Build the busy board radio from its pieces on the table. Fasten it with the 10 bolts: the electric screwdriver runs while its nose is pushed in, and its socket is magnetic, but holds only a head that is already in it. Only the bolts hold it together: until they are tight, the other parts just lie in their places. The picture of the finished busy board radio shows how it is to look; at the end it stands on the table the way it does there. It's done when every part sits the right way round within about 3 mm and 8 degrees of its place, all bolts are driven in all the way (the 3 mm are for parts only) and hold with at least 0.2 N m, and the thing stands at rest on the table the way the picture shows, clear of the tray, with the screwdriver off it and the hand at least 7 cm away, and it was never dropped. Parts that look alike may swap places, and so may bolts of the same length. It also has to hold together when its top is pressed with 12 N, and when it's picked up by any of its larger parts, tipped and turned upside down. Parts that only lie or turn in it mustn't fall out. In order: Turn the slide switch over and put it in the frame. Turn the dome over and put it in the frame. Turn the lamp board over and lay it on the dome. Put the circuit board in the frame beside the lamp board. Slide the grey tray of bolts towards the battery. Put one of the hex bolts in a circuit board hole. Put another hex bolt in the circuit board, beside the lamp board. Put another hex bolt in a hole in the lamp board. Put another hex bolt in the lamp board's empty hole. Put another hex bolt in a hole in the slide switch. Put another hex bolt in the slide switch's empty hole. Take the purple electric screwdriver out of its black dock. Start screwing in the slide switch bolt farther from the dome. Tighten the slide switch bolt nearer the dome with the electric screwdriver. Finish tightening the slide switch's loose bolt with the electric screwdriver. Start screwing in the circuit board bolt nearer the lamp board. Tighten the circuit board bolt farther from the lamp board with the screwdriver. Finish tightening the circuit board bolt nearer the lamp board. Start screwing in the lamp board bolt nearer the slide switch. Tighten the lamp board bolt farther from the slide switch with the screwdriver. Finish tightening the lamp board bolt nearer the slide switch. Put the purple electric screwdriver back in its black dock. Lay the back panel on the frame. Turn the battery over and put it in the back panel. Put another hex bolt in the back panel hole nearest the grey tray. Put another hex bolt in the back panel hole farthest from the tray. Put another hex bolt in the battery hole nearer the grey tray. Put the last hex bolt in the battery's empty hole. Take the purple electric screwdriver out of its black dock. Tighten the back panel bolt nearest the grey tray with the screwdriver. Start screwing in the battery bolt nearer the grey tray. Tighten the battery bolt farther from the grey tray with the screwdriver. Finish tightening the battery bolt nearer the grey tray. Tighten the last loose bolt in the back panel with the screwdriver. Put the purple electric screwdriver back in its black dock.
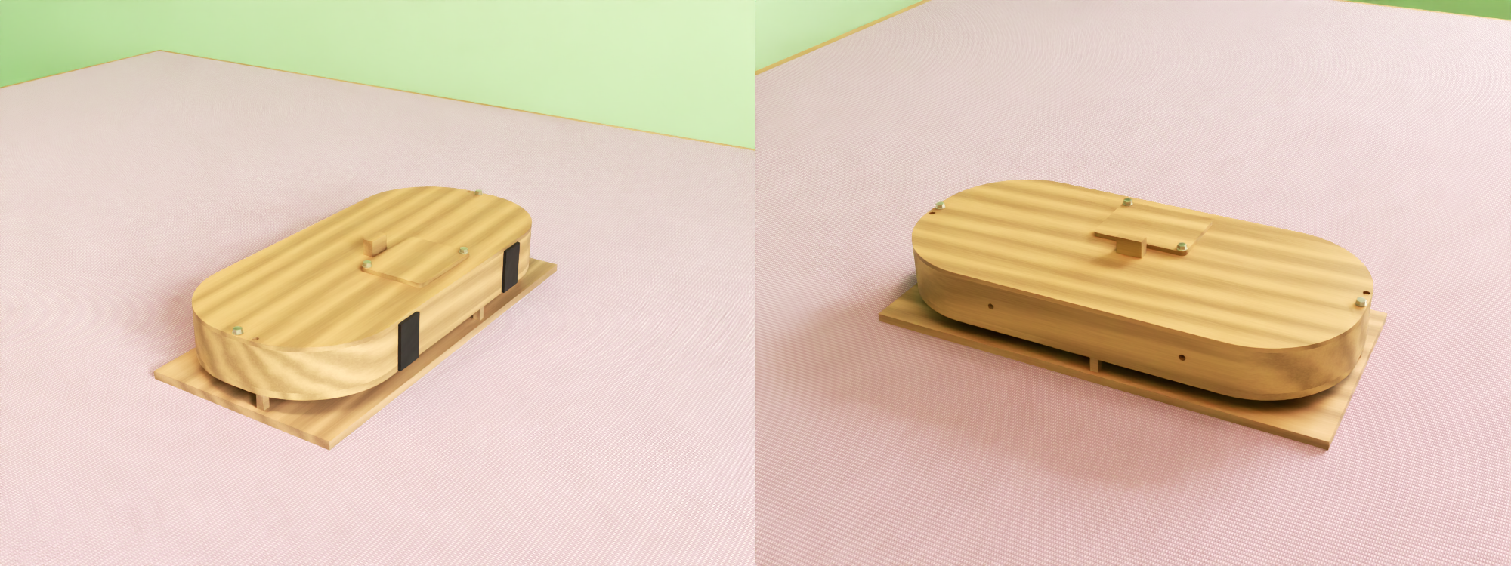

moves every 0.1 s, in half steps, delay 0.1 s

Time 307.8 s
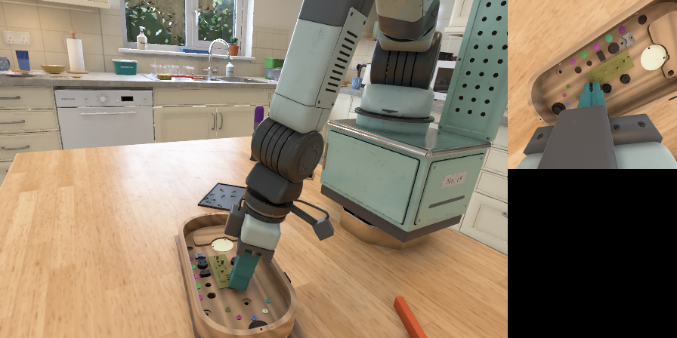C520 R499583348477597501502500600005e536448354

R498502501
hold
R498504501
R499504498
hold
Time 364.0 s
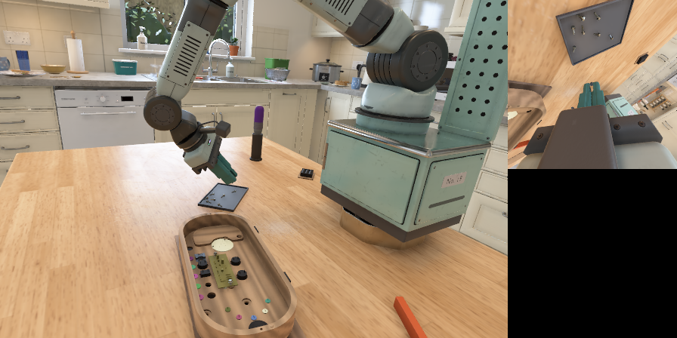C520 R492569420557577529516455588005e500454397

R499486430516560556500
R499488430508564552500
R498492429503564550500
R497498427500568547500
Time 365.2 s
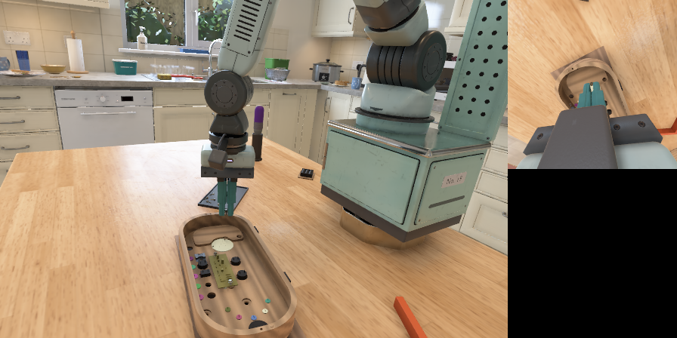C520 R491572385500600503600499506005e519437382

hold
hold
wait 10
R501504496
R501508491
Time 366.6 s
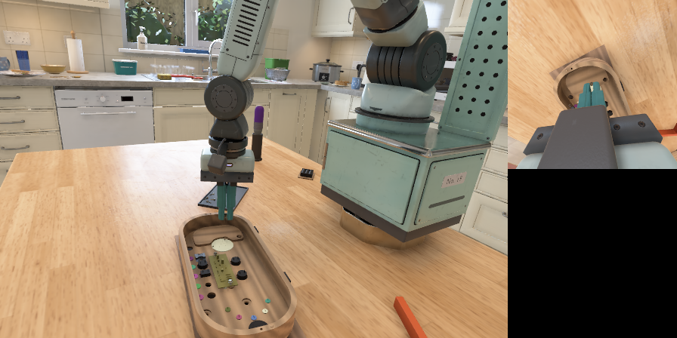C520 R491574384500600502600500507005e518438382

R501512485
R502516482
R501520480
R500522483
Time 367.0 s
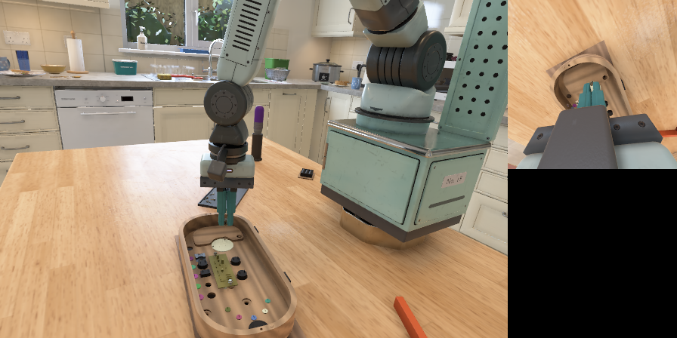C520 R492576382500600502600499507005e518440380

R500520489
R500516494
R499512498
R498510501
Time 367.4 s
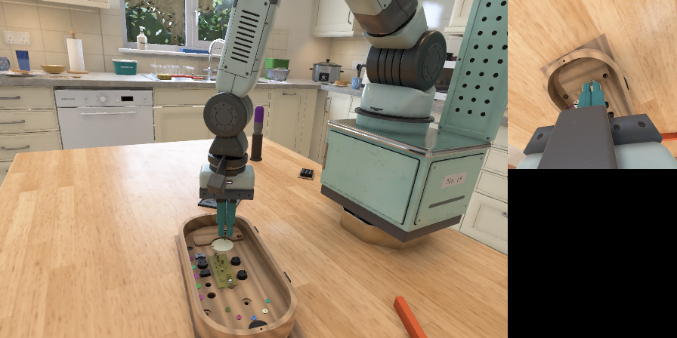C520 R492580379500600502600500507005e516444378

hold
hold
hold
hold
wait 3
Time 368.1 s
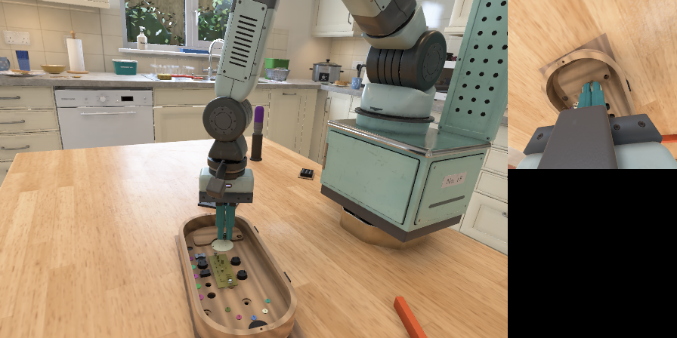C520 R491581379500600502600500507005e515445378

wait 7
R501502497
R501506497
R501504497
hold
hold
R500502500
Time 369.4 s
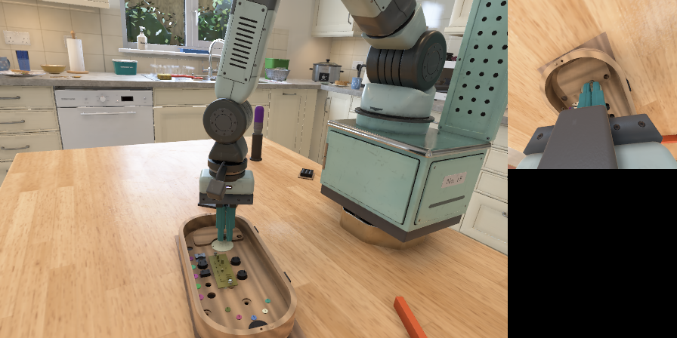C520 R492582379500600502600500507005e515445377

hold
R501504502
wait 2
R501504502509500501500
R500504500518500502500
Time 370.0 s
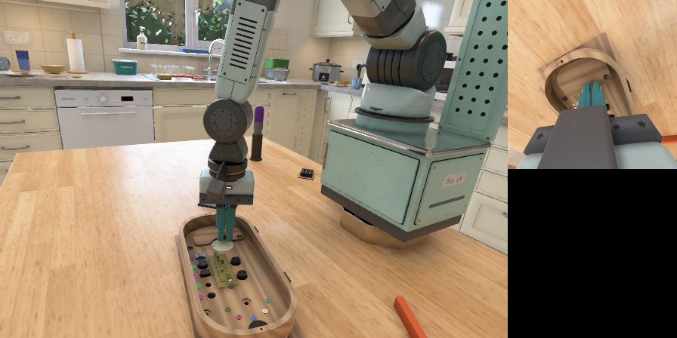C520 R492582379500600502600500507005e515445378

R501502497524500502500
R499500498522500503500
R499502498516500503500
R499502498
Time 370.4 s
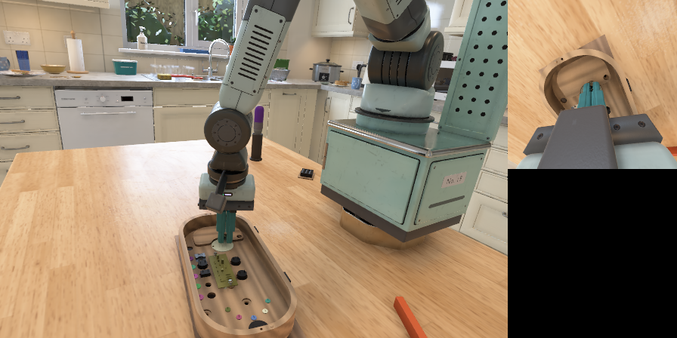C520 R492583379499599516600500506005e524450362

hold
R501500497
R502502499
hold
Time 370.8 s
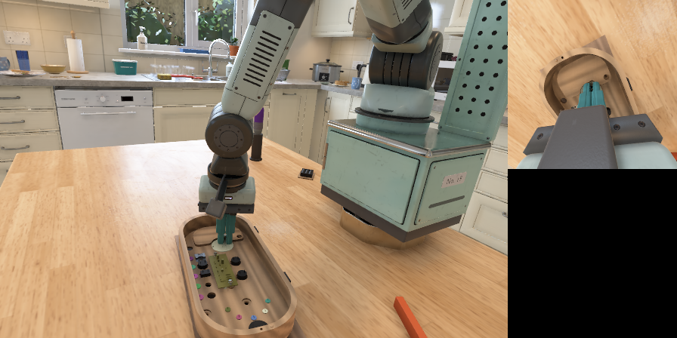C520 R492583379498598519600501506005e526451359

R500502500
hold
R500502500
R500502500
hold
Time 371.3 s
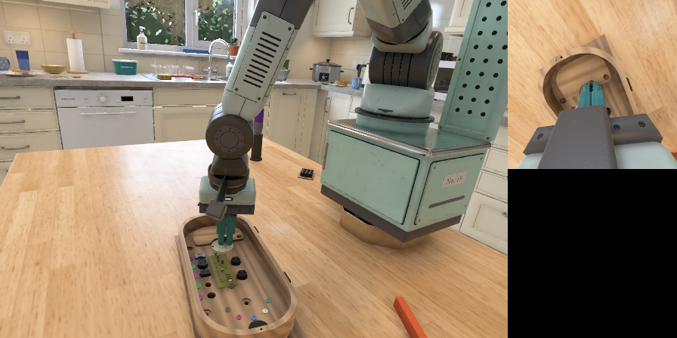C520 R492583378498598519600501506005e526452359

R501502502
R499502503
R498502501
R499502498
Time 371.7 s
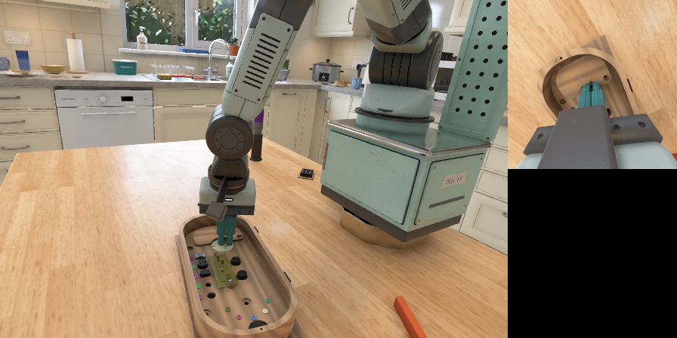C520 R492584379498598519600501506005e526452359

R499502498
hold
R501502497
hold
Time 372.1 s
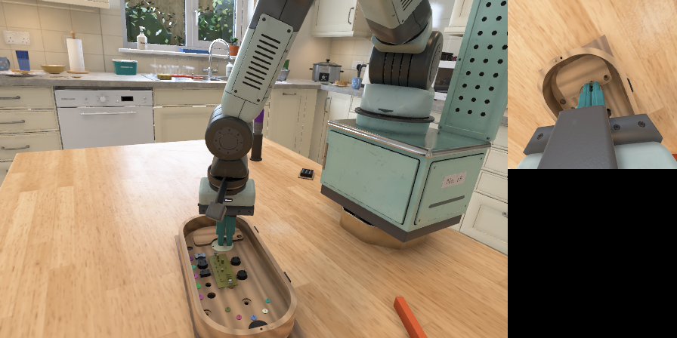C520 R492584379498598519600501506005e526452359

hold
R502504499
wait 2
R501502497
hold
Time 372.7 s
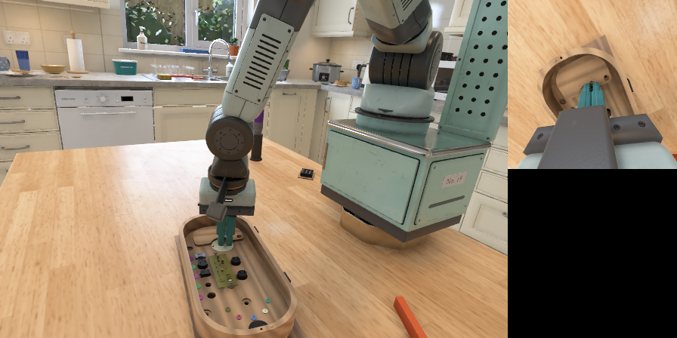C520 R492584379498598519600501506005e526452359

hold
hold
hold
hold
hold
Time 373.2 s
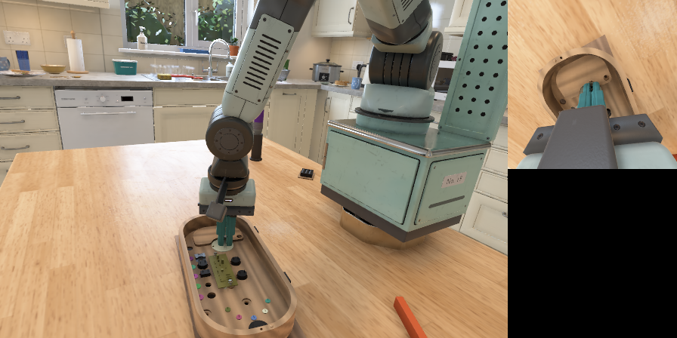C520 R492584379498598519600501506005e526452359

Re506506492
hold
hold
hold
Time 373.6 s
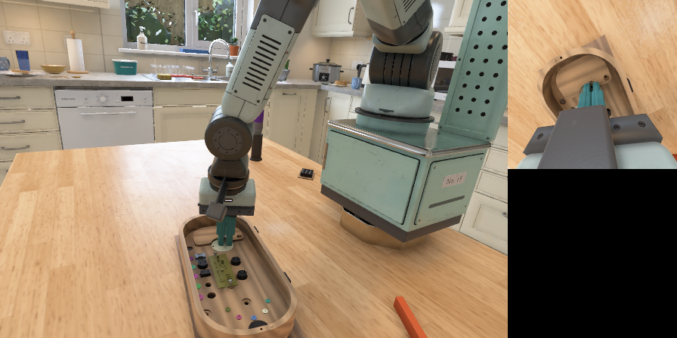C520 R492584379498598519600501506005e527453357

hold
hold
hold
hold
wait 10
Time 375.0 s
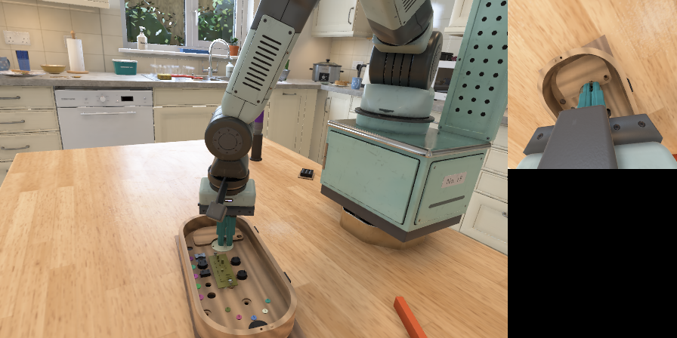C520 R492584379498598519600501506005e527453357

hold
hold
hold
hold
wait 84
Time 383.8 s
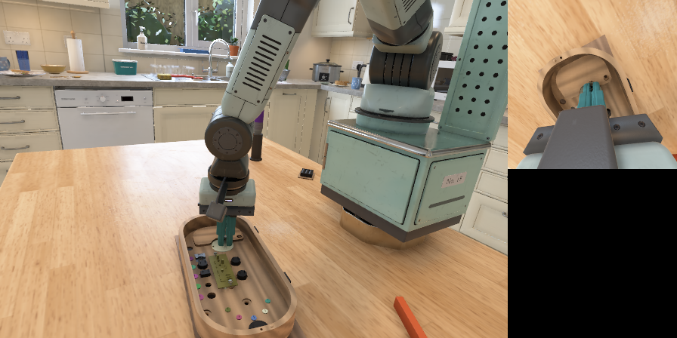C520 R492584379498598519600501506005e527453357

R500502500497500499490
hold
R500500500498500501514
R500500500500500500503
hold
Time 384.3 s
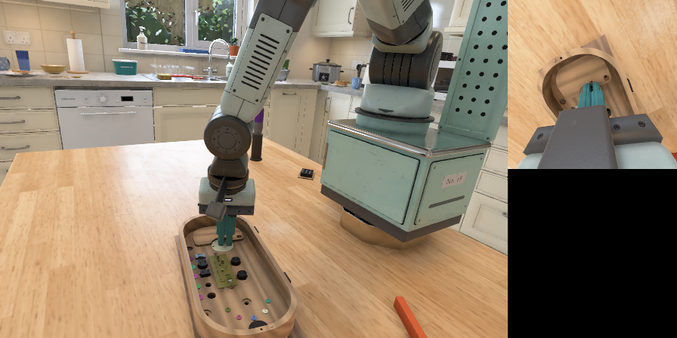C520 R492584379498598518600501506009e526452358

R500498500
hold
R500498500500500500506
hold
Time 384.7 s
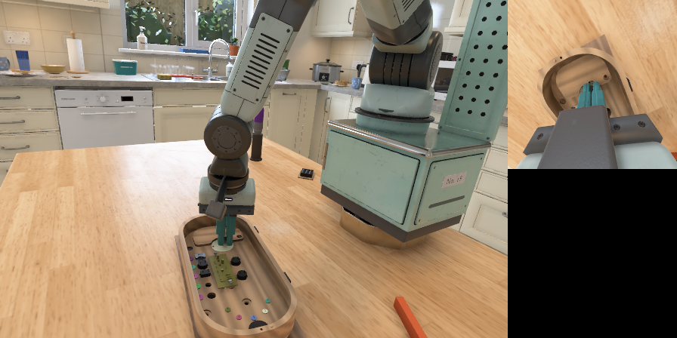C520 R492584379499598518600500506006e526452358

hold
hold
hold
R500498500
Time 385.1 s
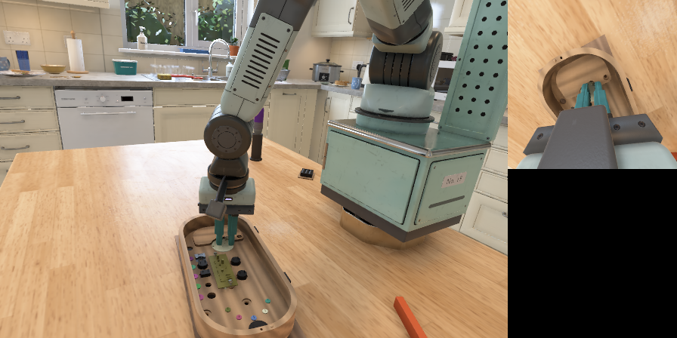C520 R492584379499598518600500506012e527452358

R500494500
R500484500
R500470500
R498454501
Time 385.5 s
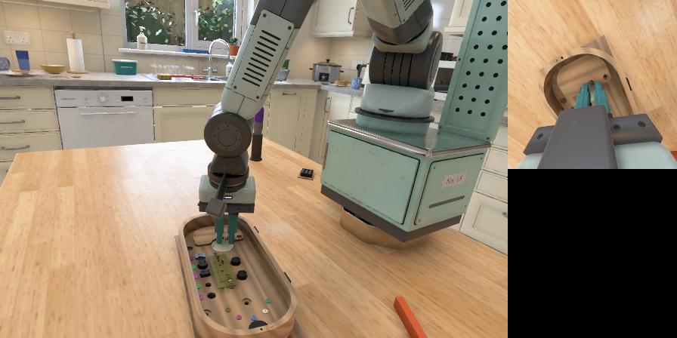C520 R492582379499598518600500506012e527451358

R499442504499500498500
R501440515497504492517
R503448531491510482500
R504458547484514474500
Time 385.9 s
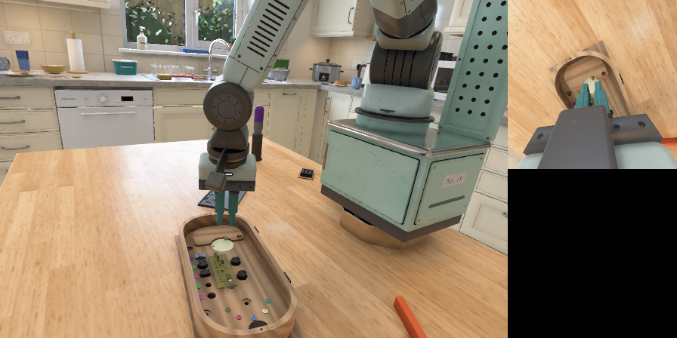C520 R492571380501598517600498506014e532443361

R503474567473520467500e429480598
R503490580461526463500e408498618
R503502586450528467500
R503508586443530476500
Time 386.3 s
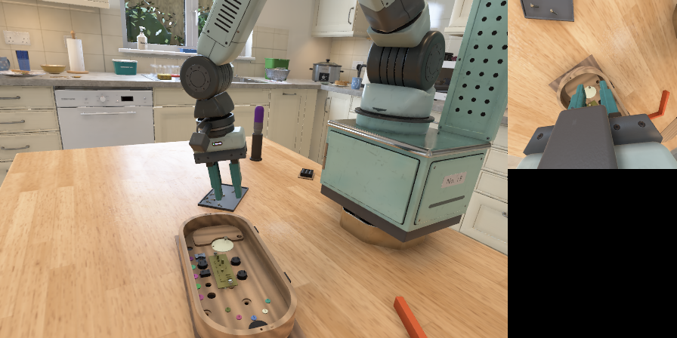C520 R492565392523597498597477494029e519439379

R497512586439534490500e422530674
R493514583437536501500
R490516584436540516500
R485516584440542528500
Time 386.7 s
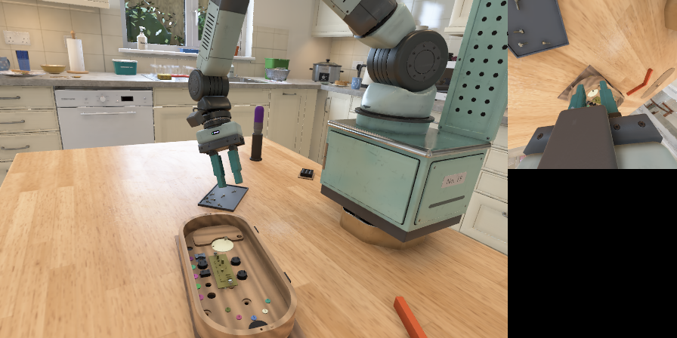C520 R492567410526584452592463486029e503445415

R482518587448546538500
R481518583457548545500
R483518578466548548500
R486520573474546545500e541572632
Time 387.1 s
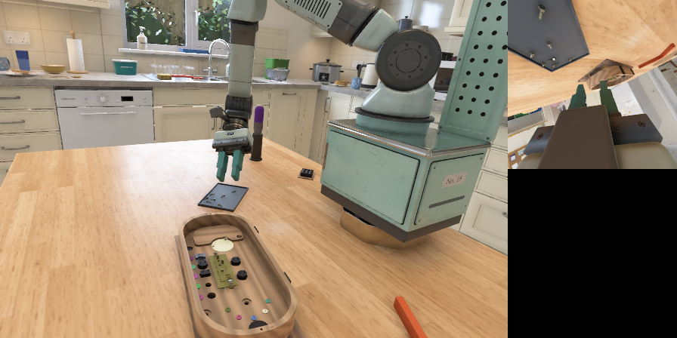C520 R488571427488561422592478469029e503456453

R488526555484536538500
R489532542489528529500
R493534522495516517500
R497536510498508507500
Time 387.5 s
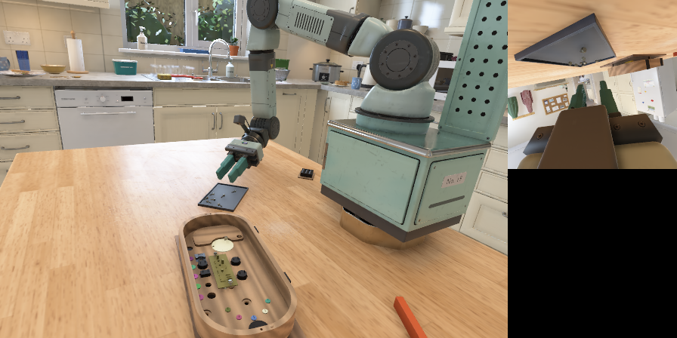C520 R486576439452542423584498446029e511470475

R499528503
R501520502
hold
R499504498500500500500
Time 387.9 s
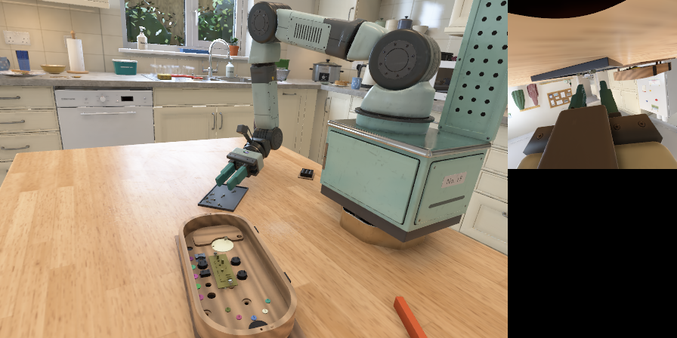C520 R485582441448539424582500443029e511477479

hold
R500500500
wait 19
R500500500500500500485
R501504497
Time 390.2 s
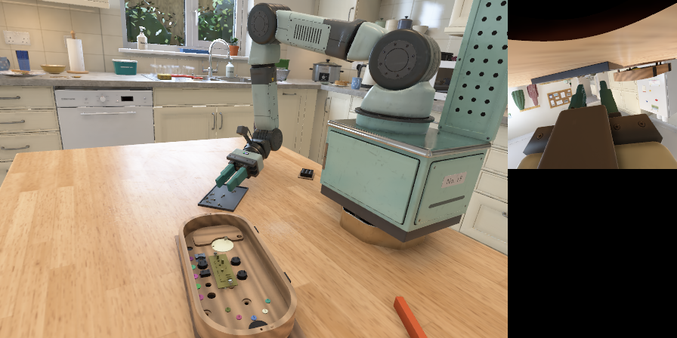C520 R485582441448539424582500443029e511478479

R501508497
R501514496
R501516496
R501514496
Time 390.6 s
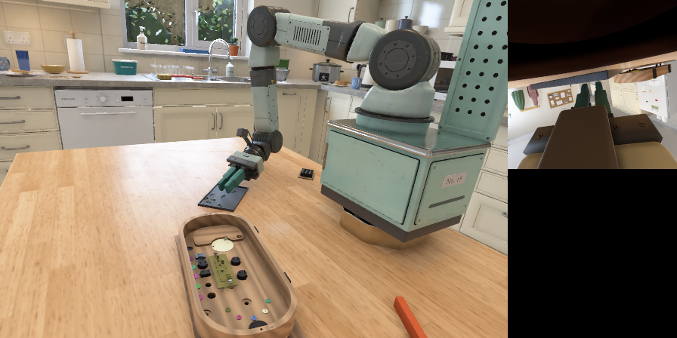C520 R485584440448539424582500443014e511479479

R502510499
R500506500
hold
hold
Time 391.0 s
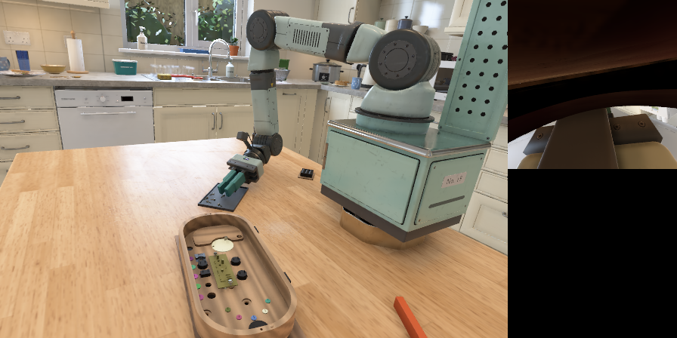C520 R485586440448539424582500443014e511482479

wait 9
R501500502
R501502502
R501504502
R501504502
R501504502
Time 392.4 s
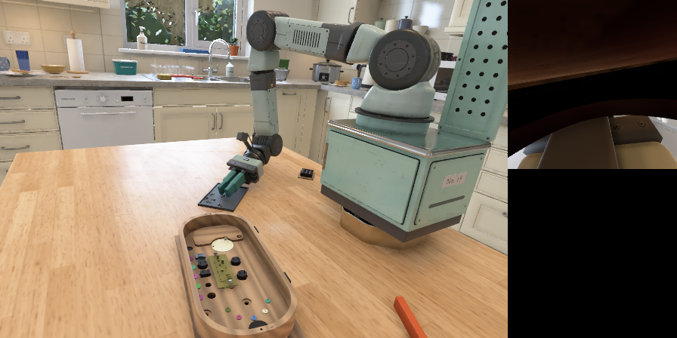C520 R486587440448539424582500443014e511482479

R500506500
R500500500
hold
hold
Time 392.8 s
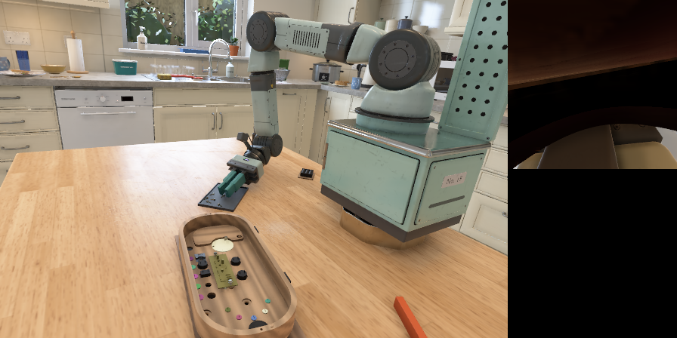C520 R486587440448539424582500443014e511483480

hold
hold
hold
hold
hold
hold
hold
hold
hold
hold
hold
hold
R499500498
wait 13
R500500500500500500496
hold
hold
R500500500500500500505
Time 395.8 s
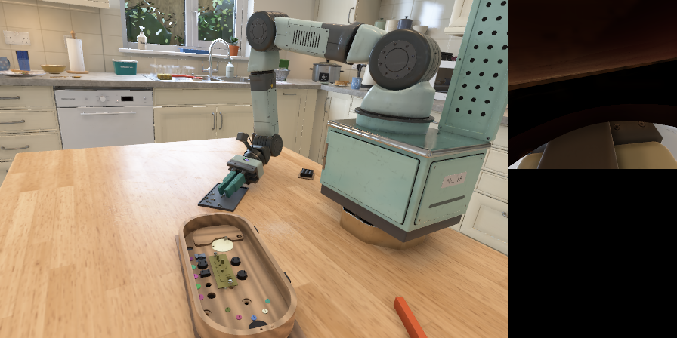C520 R486587440448539424582500443009e511482479

R500500500500500500505
R500500500500500500505
R500500500500500500505
hold
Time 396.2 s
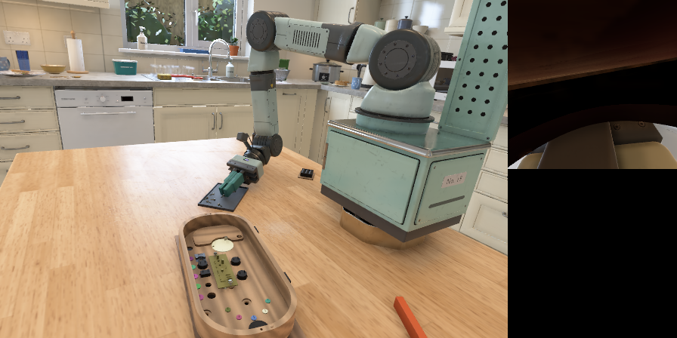C520 R486587440448539424582500443005e511482479

hold
hold
hold
hold
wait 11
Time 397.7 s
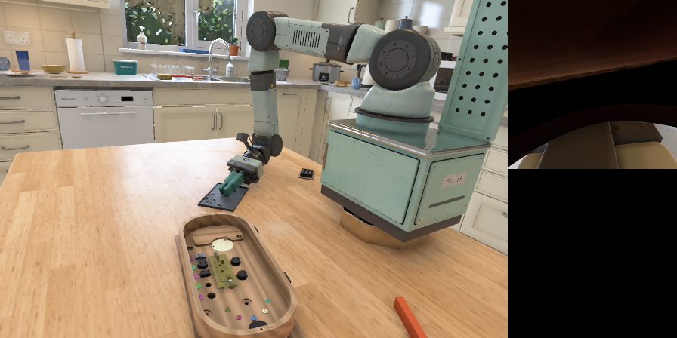C520 R486587440448539424582500443005e511482479

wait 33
R500498500
R500490500
R499480498
R495466493504498501500
R490456484513496500500
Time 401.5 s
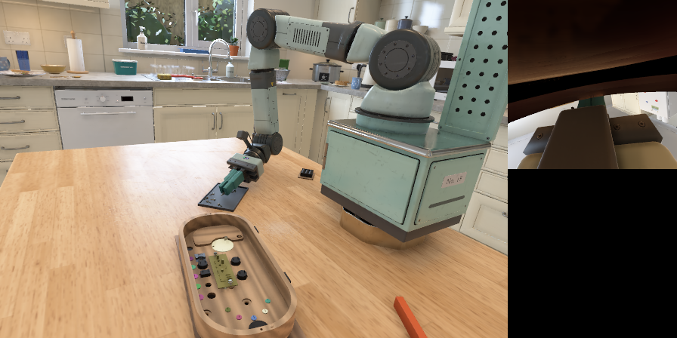C520 R485585440448539424582500443005e511480479

R482450473523494498500
R472452457533492497500
R465460436545490495500
R464472424553488494500
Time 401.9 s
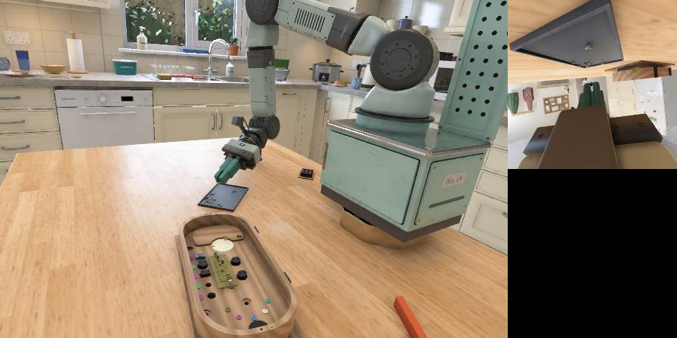C520 R482575434451551429584507447005e509464469

R470480415556486491500
R479482410555484489500
R491480408552484486500
R499480403551482482500
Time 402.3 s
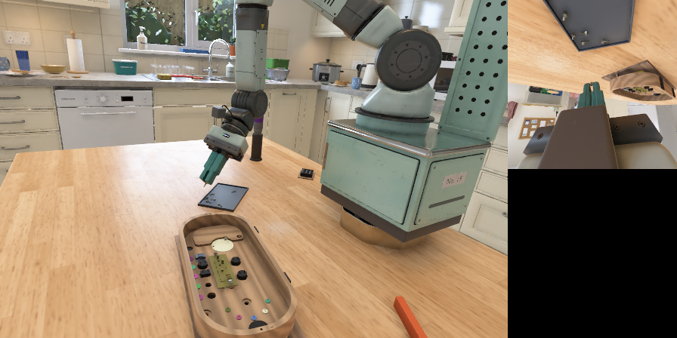C520 R476570418461577450590520461005e506444441

R509482401548480479500
R516488409541480477500e524470449
R518494430532484482500e505496532
R514496450525488487500
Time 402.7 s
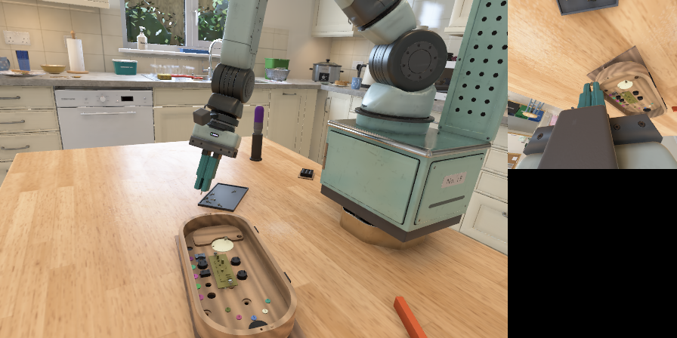C520 R478567397480594473597515480005e512433419

R518496460519490487500
R523500456516490486500
R531514449520486484500
R531526449520486484500
